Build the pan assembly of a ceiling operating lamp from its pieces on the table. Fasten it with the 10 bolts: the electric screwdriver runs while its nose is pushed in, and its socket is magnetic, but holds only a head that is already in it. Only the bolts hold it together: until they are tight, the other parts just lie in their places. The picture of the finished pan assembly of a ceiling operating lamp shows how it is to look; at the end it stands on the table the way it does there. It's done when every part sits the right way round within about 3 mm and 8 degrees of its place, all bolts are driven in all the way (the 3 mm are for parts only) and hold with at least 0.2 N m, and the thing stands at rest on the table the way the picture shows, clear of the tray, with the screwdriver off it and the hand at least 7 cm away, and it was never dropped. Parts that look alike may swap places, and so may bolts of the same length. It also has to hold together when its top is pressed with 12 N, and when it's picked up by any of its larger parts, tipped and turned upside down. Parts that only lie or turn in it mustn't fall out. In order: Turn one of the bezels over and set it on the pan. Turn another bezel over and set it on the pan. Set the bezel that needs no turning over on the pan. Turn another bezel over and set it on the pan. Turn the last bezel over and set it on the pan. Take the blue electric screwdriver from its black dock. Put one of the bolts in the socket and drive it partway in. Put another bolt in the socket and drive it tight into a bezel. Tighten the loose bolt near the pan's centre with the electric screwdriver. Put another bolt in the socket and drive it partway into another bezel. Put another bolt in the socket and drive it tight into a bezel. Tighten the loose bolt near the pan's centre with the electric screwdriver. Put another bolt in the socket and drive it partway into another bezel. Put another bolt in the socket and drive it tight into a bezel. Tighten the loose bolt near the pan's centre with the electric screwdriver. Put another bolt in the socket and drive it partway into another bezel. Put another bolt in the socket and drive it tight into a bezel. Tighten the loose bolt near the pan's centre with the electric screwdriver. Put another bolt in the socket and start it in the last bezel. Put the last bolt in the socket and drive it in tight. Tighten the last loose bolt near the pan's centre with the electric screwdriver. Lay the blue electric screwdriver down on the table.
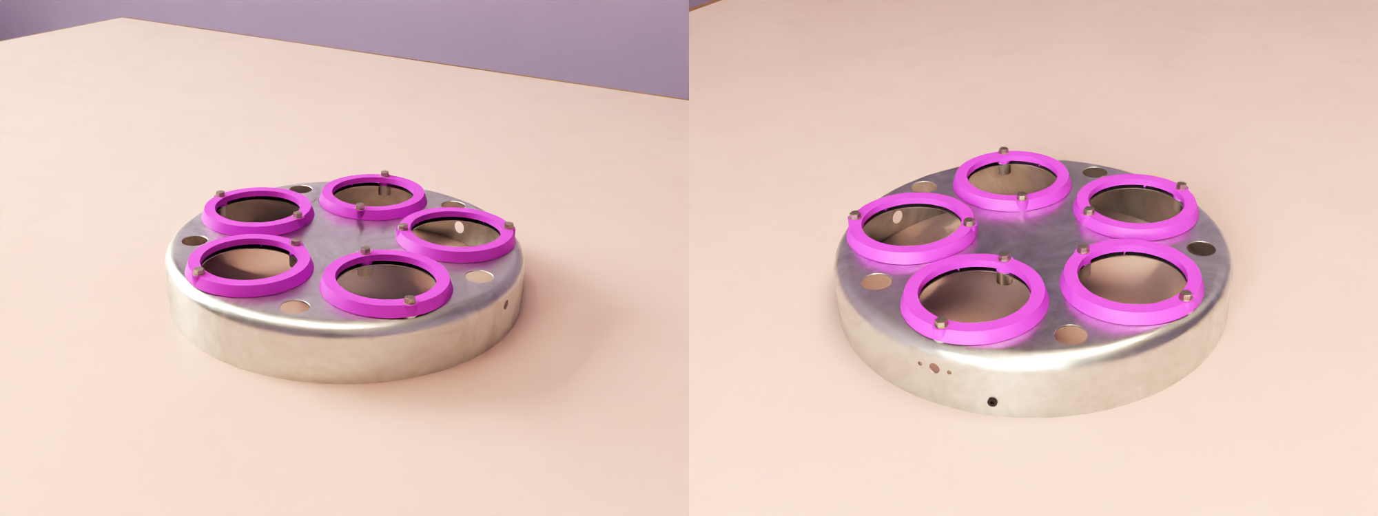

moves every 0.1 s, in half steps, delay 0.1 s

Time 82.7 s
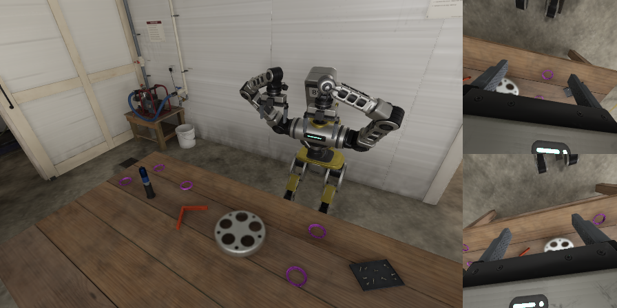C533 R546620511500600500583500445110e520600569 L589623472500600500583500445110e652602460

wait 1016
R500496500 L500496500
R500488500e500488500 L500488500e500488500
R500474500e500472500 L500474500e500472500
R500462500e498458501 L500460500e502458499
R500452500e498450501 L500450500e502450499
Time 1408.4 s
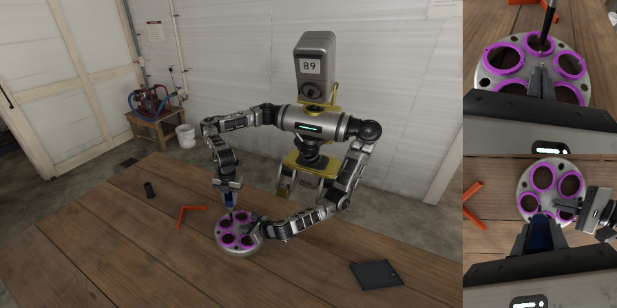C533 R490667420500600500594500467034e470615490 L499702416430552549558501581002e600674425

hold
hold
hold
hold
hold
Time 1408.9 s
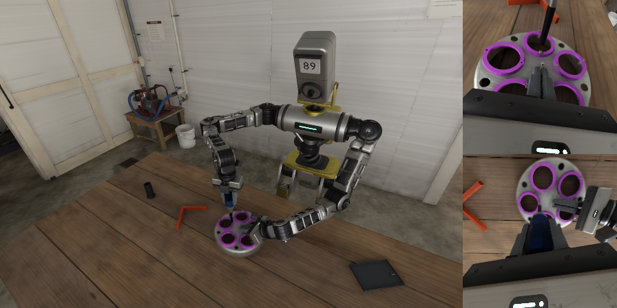C533 R490667420500600500594500467034e470615490 L499702416430552549558501581002e600674425

hold
hold
hold
hold
hold
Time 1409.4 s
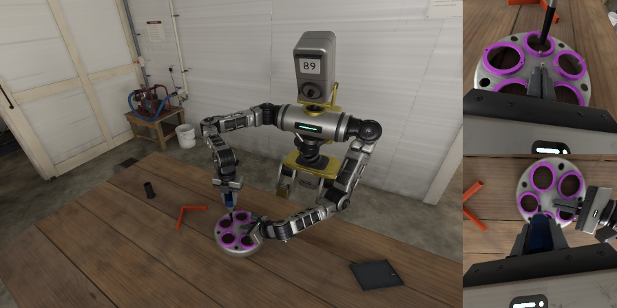C533 R490667420500600500594500467034e470615490 L499702416430552549558501581002e600674425

hold
hold
hold
hold
hold
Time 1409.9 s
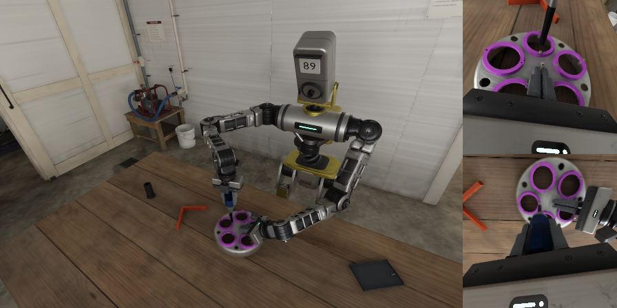C533 R490667420500600500594500467034e470615490 L499702416430552549558501581002e600674425

hold
hold
R500500500
R498506501
R498514504
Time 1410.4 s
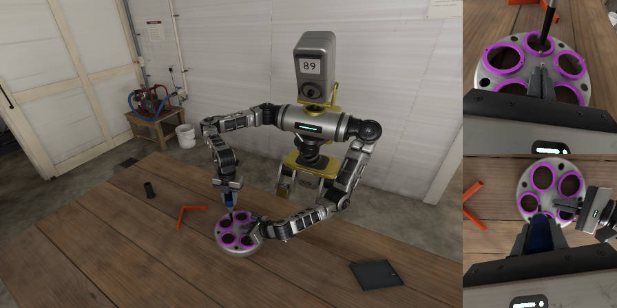C533 R490667420500600500594500467034e470615490 L499702416430552549558501581002e600674425

R499516503
R501516502
R500512500
R498508501
R497506499
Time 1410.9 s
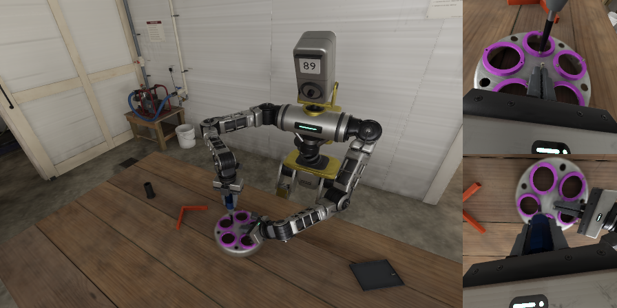C533 R490671421500600500594500467034e470617490 L499702416430552549558501581002e600674425

R499508498
R501508497
R501510497
hold
R500510500
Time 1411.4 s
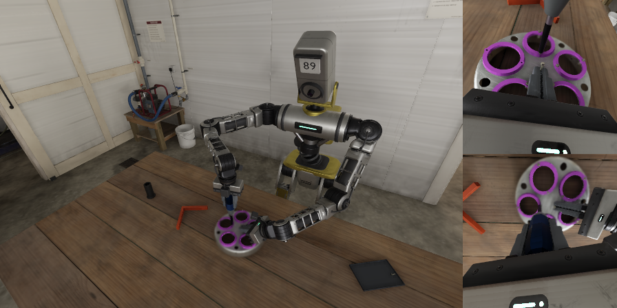C533 R490672421499600500594500467034e470618490 L499702416430552549558501581002e600674425

hold
hold
R500508500
hold
hold
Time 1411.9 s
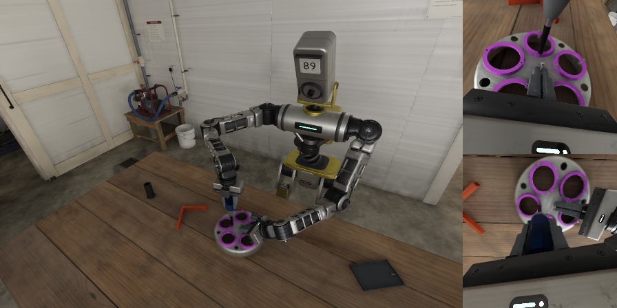C533 R490673421499600500594501467034e470618490 L499702416430552549558501581002e600674425

R500508500
hold
R497508499
R499508498
hold
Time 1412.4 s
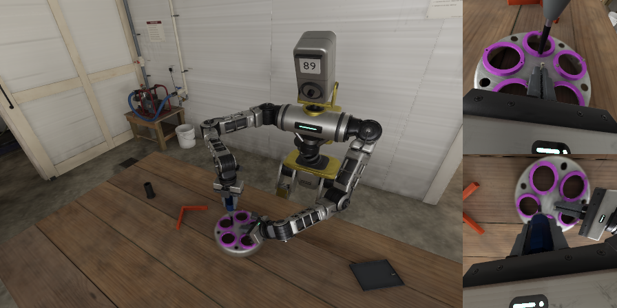C533 R490673421500600500594500467034e470618490 L499702416430552549558501581002e600674425

R500508500
R498508501
hold
R500510500
hold
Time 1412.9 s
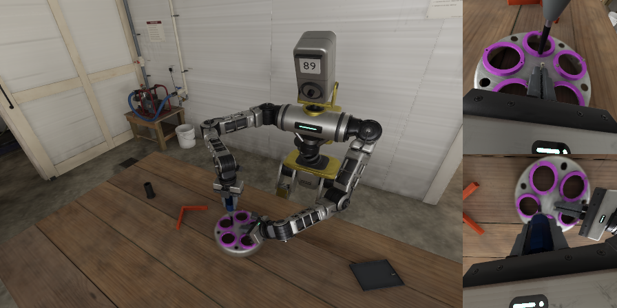C533 R490673421500600500594500467034e470618490 L499702416430552549558501581002e600674425

hold
hold
hold
hold
hold
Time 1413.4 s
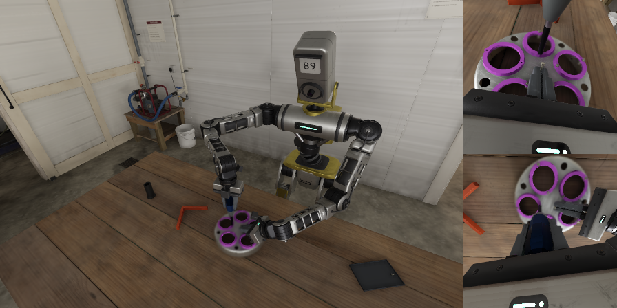C533 R490673421499600500594500467034e470618490 L499702416430552549558501581002e600674425

hold
R499510498
hold
hold
hold
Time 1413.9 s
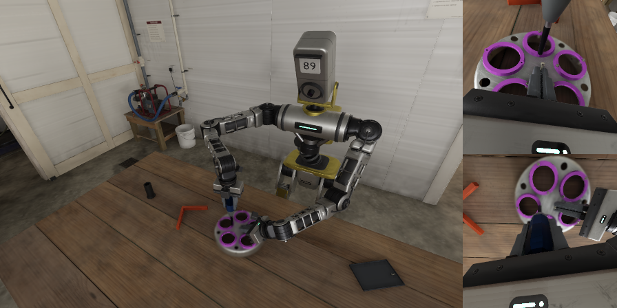C533 R490674421500600500594500467034e470618490 L499702416430552549558501581002e600674425

hold
hold
hold
hold
hold
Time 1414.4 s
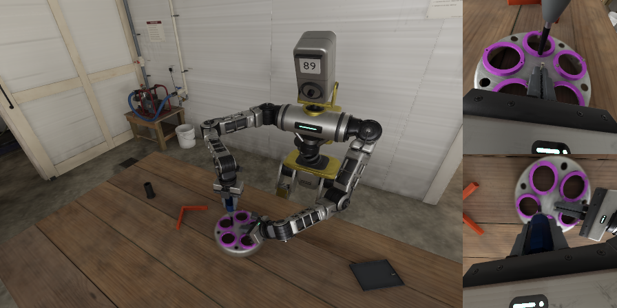C533 R490674421499600500594501467034e470618490 L499702416430552549558501581002e600674425

hold
hold
hold
hold
hold
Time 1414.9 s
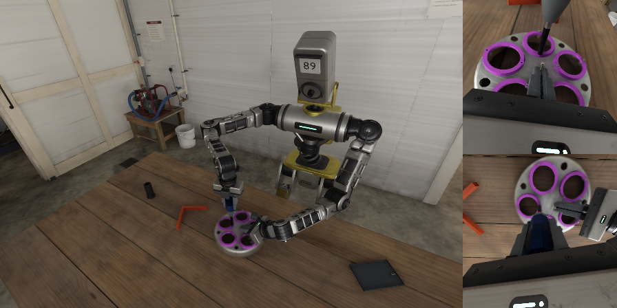C533 R490674421499600500595501468034e470618490 L499702416430552549558501581002e600674425

hold
hold
hold
hold
hold
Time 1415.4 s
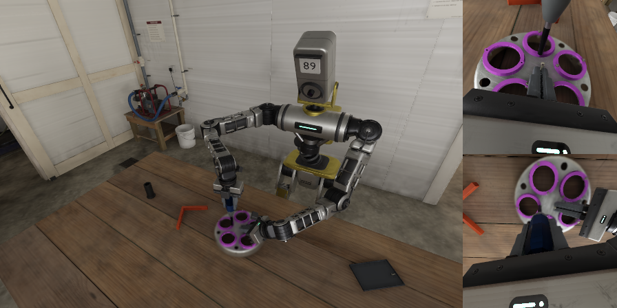C533 R490674421499600500594501467034e470618490 L499702416430552549558501581002e600674425

hold
hold
hold
hold
hold
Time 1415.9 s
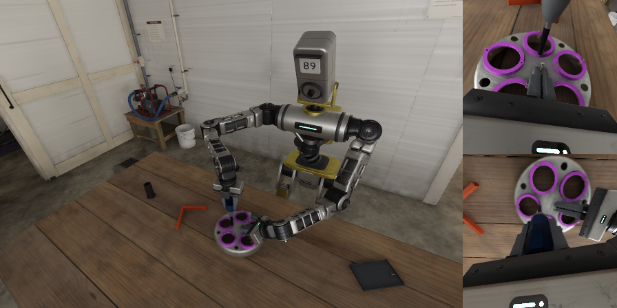C533 R490674421499600500594501467034e470618490 L499702416430552549558501581002e600674425

hold
hold
hold
hold
hold
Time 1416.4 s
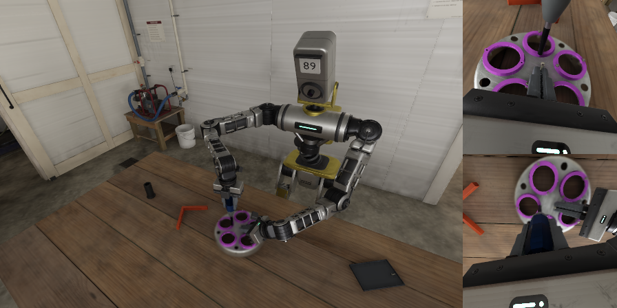C533 R490674421499600500594501467034e470618490 L499702416430552549558501581002e600674425

hold
hold
hold
hold
hold
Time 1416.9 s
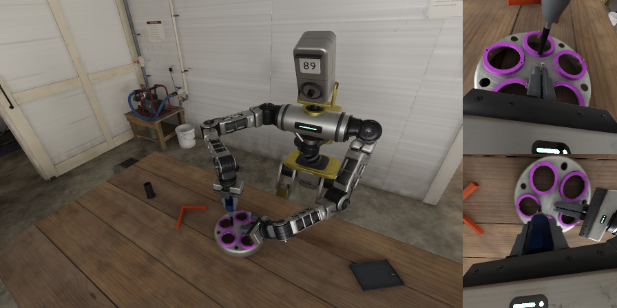C533 R490674421499600500594501467034e470618490 L499702416430552549558501581002e600674425

hold
hold
hold
hold
hold
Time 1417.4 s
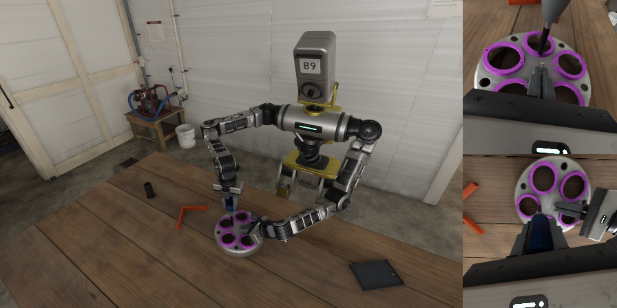C533 R490674421499600500594501467034e470618490 L499702416430552549558501581002e600674425

hold
hold
hold
hold
hold
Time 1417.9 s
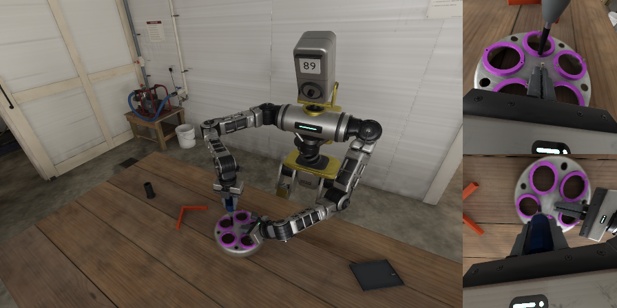C533 R490674421499600500594501467034e470618490 L499702416430552549558501581002e600674425

R500504500
R500496500
R500492500
R500490500
R499480498
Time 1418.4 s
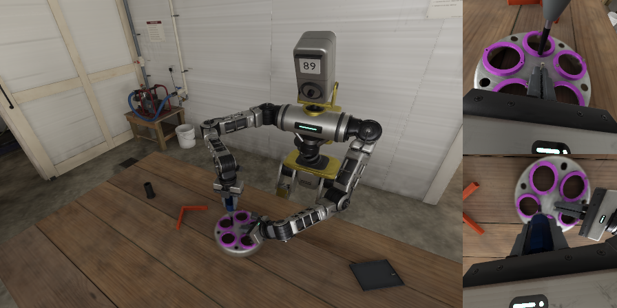C533 R490673421499600500594500467034e470618490 L499702416430552550558500581002e600674425

R499472498
R497478499
R498490501
hold
hold
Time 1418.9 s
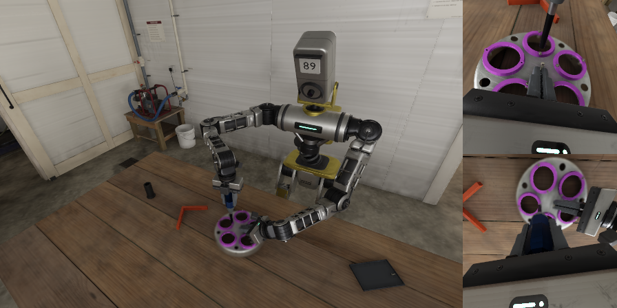C533 R490669421500600500594500467034e470616490 L499702416430552549558501581002e600674425

hold
hold
hold
hold
hold
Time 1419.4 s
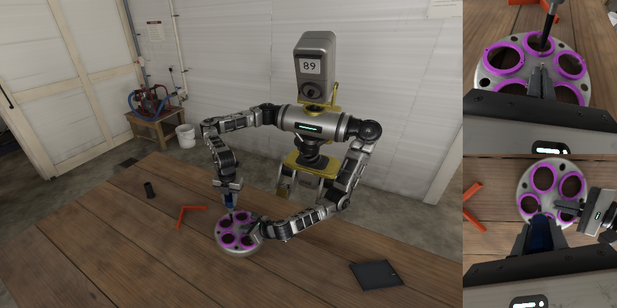C533 R490669421500600500594500467034e470616490 L499702416430552549558501581002e600674425

hold
hold
hold
hold
hold
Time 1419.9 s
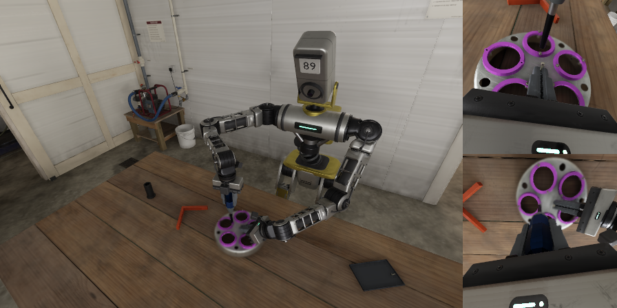C533 R490669421500600500594500467034e470616490 L499702416430552549558501581002e600674425

hold
hold
R499490498 L503506501
R499472498 L504492499
R503452498 L508474495
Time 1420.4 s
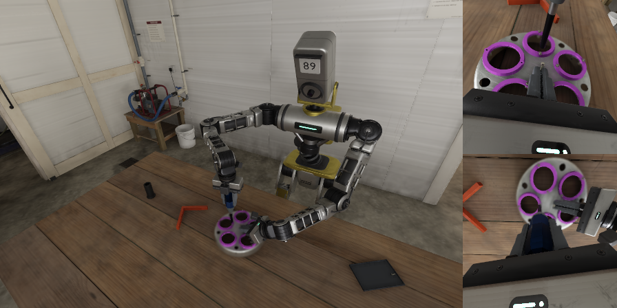C533 R489668421500600500594500467034e470616490 L499702416430552549558500582002e601674425

R513436494e505468489 L519456485
R525442486 L533452474e524494482
R542464473e516478463 L551460462
R554490465 L566480454e545514478
R558496457e528492448 L572498450
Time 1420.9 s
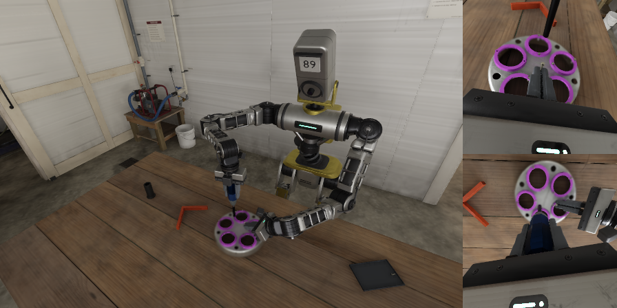C533 R496655417500600500594500467034e473610483 L508691409431553549558500582002e608673420

R559504459 L570518454503500501500
R558500457 L557518460504500507500
R559504462 L545518470507500510500
R557504460 L528512481510500515500
R557502460 L517506489515500519500
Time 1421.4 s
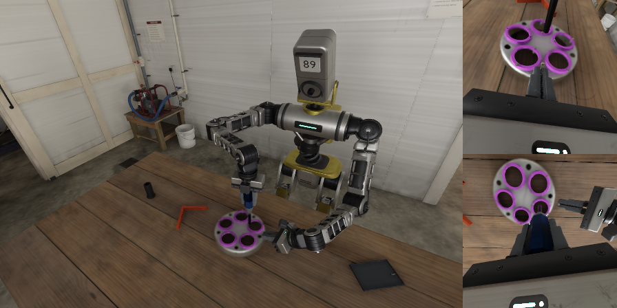C533 R512657406500600500594500467034e482610469 L524695399428547551558500582002e617676419

R557502460 L508504495516500521500
R554502465e540494462 L503504498514500522500
R540502474 L500502500513500520500
R525500484 L500500500513500520500
L500498500512500518500
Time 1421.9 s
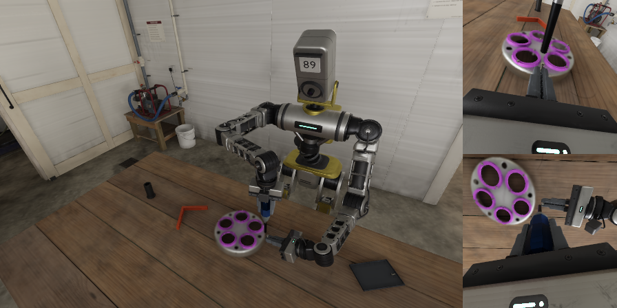C533 R525658396500600500594500467034e491610460 L525696398421526556558500582002e616677421

L498500501509500513500
hold
L500500500
hold
hold
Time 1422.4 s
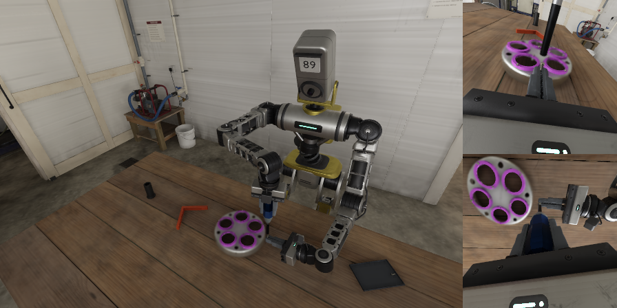C533 R525658396500600500594500467034e492610460 L525696398419516557558501582002e615677421

hold
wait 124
L508494495
L523482485
L546480472497500492500
L571484466490500481500
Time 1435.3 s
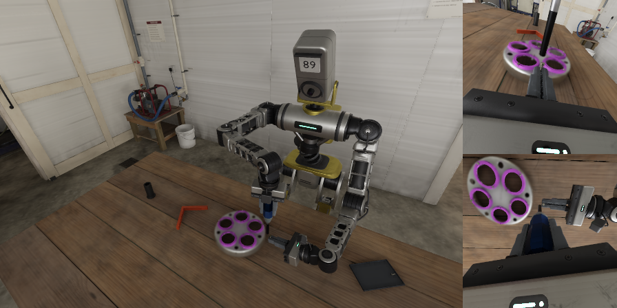C533 R525658396500600500594500467034e492610460 L530693394420519556557500582002e619677420

L590494462480500470500
L601502465475502462500
L603508464471500457500
L603510464470500455500
L603510461470500455500
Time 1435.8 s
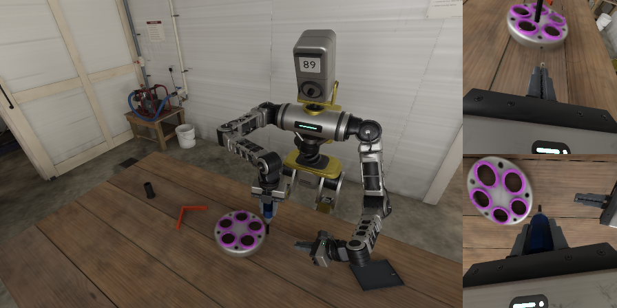C533 R525658396500600500594500467034e492610460 L556693384433557547557499582002e638674413

L607508459470500455500
L607510459470500455500
L607512459470500455500
L606510461471498457500
L605508462470498458500
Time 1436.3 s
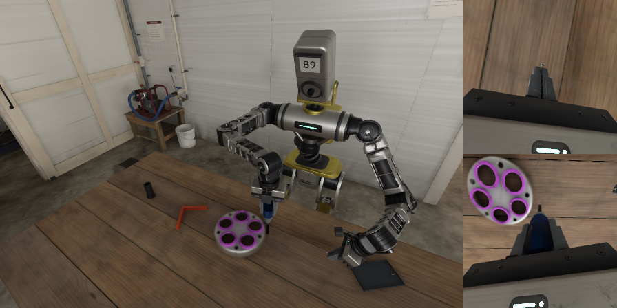C533 R525658396500600500594500467034e492610460 L585696373463589526556499583002e655665408

L605508462469498456500
L608506460470498455500e559448485
L594522465475498462500
L566550476482500473500
L536562489490500485500
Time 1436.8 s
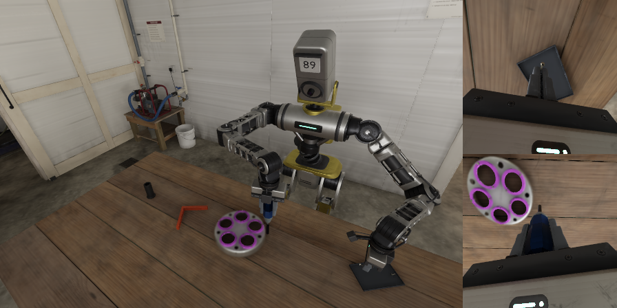C533 R525658396500600500594500467034e492610460 L609702364497600502554500584002e668656406

L516552495
L503536498
L497524499
L498516501
hold
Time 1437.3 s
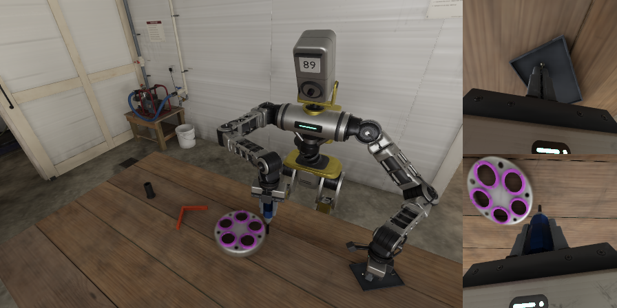C533 R525658396500600500594500467034e492610460 L611712363500600500554500584002e667658408

L500500500500500500514
L500500500500500500509
hold
hold
hold
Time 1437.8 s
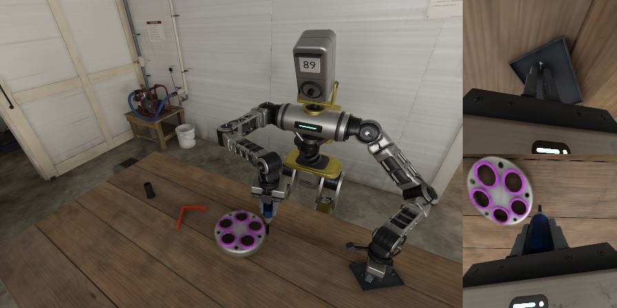C533 R525658396500600500594500467034e492610460 L611712363500600500554500584011e668658408

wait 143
L498500501500496500500
L494498502500488500500
L491498504500484500500
L493498504499484498500
L495502503500488500500
L497504502500494500500
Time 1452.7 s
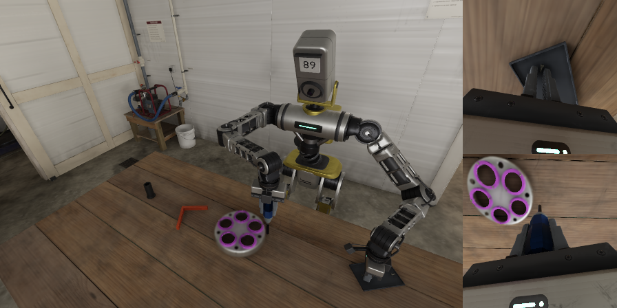C533 R525658396500600500594500467034e492610460 L610711364500600500544500590011e666660409

hold
hold
hold
L500502500
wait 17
L500502500500500500489
L500504500
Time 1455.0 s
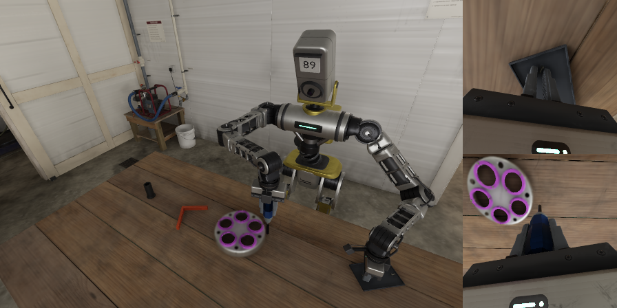C533 R525658396500600500594500467034e492610460 L609712364500600500543500590004e666660409

L502504499
hold
L503506501
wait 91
L503498501500500500500
L502480499e507488493
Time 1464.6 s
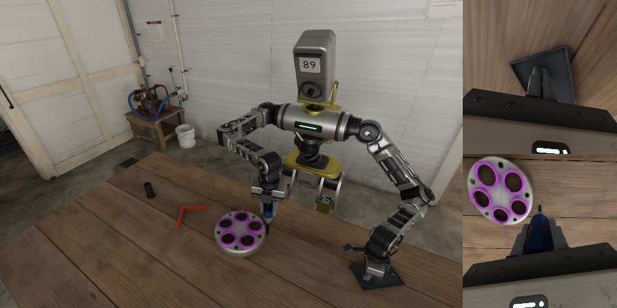C533 R525658396500600500594500467034e492610460 L609712364500600500543500590002e666660409

L489458502503500505500
R500496500 L464444514511502517500
L437446525520504527500
L415464532526506536500
L400482537529506543500
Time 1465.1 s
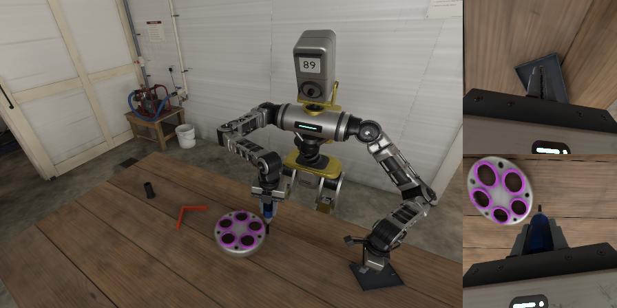C533 R525658396500600500594500467034e492610459 L600700368486598510545497589002e662660406

L395490540528506546500
L395488540529506548500
L395486538529506548500
L397486536528506546500
L399486535526504547500
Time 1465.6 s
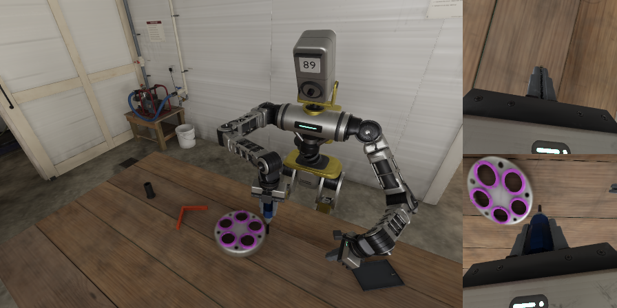C533 R525658396500600500594500467034e492610459 L572697378449578537552494585002e648669409

L400486534527504549500
L403486535527504549500
L405486534526502547500
L405484534525502546500
L413484531522502541500
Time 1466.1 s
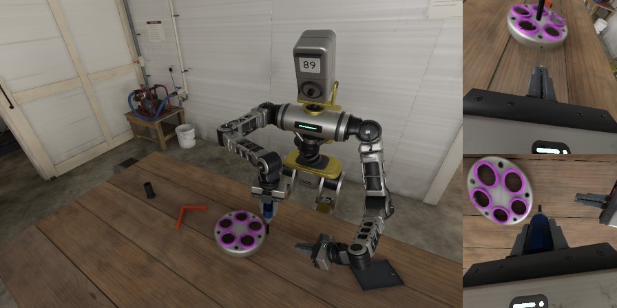C533 R525658396500600500594500467034e492610459 L546693387425537554557497582002e630675415

L428492528514500529500
L445506526508498516500
L454514525503500508500
L462518522
L468516521500500500500
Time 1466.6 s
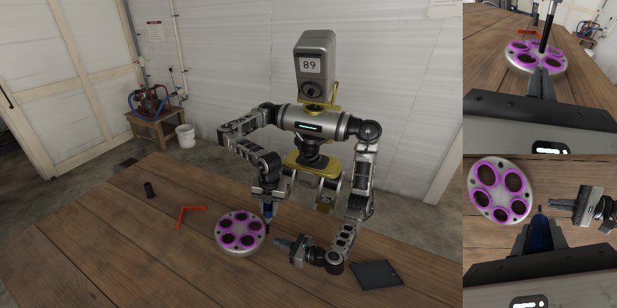C533 R525658396500600500594500467034e492610459 L529693395420516557558501581002e618676419

L478514517
hold
hold
L500500500
hold
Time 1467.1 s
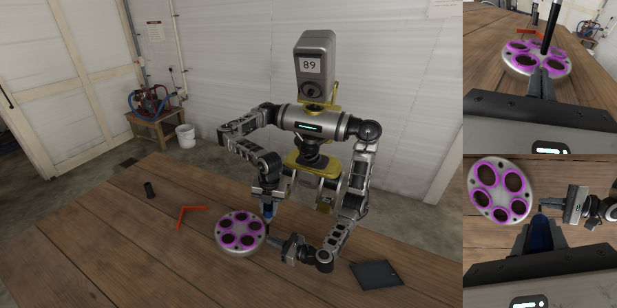C533 R525658396500600500594500467034e492610459 L525696398420516557558500582002e616677420

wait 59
R501502502
R502510503
R503516505
R502518503
R499516503
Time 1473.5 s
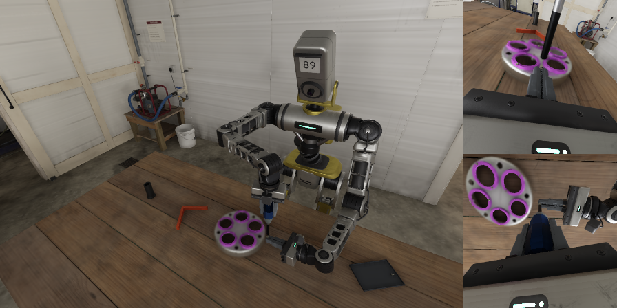C533 R526661397500600500594500467034e491612460 L525696397420516557558500582002e616677420

R498510501
R500504500
R500502500
R500502500
R500504500
